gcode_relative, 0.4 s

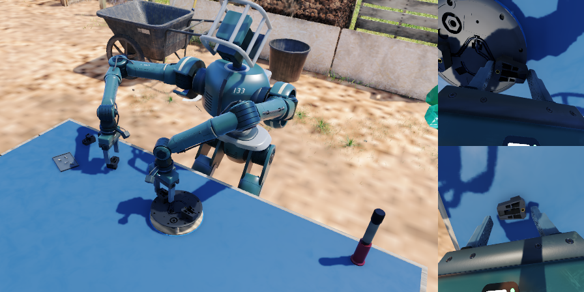R 389 -376 57, 0 1 -100, 95 30 0, 74. L 470 -45 65, 0 -1 -100, -19 -98 1, 65. Base. Camera 1257 552 980, -74 -36 -57, -48 87 7

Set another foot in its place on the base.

T1 G91 G1 X0.3 Y2.5 Z-25.2 A-0.2 B0.1 C-3.0 S74.1
